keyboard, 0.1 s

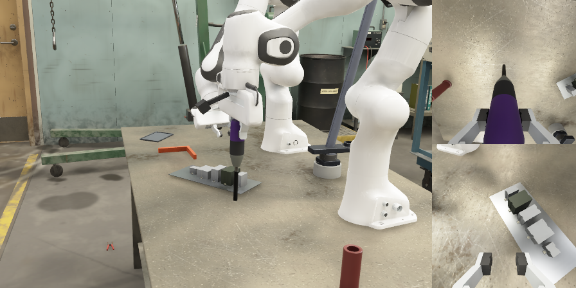R 39 442 1700, 30 71 -64, -91 2 -41, 30. L 60 291 1139, -1 100 0, -33 0 94, 37. Camera 1346, 0 27 96, 100 -1 0

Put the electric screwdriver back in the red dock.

L> d11 r3 s19 q3 x37
